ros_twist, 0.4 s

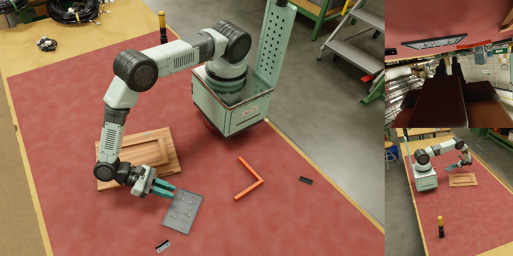R 385 214 826, -67 59 -44, -66 -75 0, 17. Camera 552 655 1690, -33 -57 -76, -86 51 -1

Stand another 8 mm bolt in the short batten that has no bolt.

twist: {linear: {x: 0.005, y: 0.023, z: -0.057}, angular: {x: 0.07, y: 0.08, z: -0.21}}
gripper: {position: 0.013}
